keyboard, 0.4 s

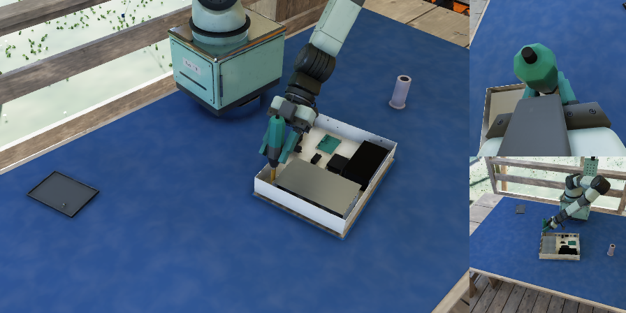R 86 697 769, -41 66 -62, -84 -1 55, 38. Camera 830, 0 68 74, 100 0 0

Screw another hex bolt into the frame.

> x38
